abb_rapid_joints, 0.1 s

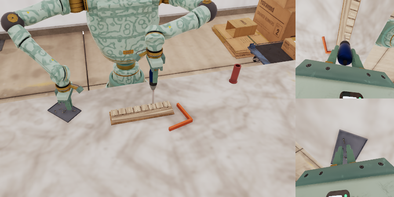R joints 102 62 -134 110 -120 61 -39, 394 -347 797, -1 0 -100, 97 -26 -1, 13. L joints 102 21 -97 93 126 -102 14, 488 64 986, 0 0 -100, -100 -1 0, 37. Torso joints 318. Base. Camera 1365 -165 1711, -71 16 -69, 22 98 0
T_ROB_R: MoveAbsJ [101.7,61.6,-133.6,110.0,-120.3,60.9,-39.1], vmax, fine, tool0;
T_ROB_R: g_MoveTo 12.5;
T_ROB_L: MoveAbsJ [102.4,21.2,-96.6,93.2,125.9,-102.3,13.9], vmax, fine, tool0;
T_ROB_L: g_MoveTo 37.0;
Set_torso [318.1];
Set_base [0.0,0.0,0.0];

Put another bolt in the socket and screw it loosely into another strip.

T_ROB_R: MoveAbsJ [101.0,60.7,-133.3,109.6,-120.3,60.6,-38.3], vmax, fine, tool0;
T_ROB_L: MoveAbsJ [102.5,21.2,-96.5,93.3,126.0,-102.4,13.8], vmax, fine, tool0;
T_ROB_L: g_MoveTo 27.0;
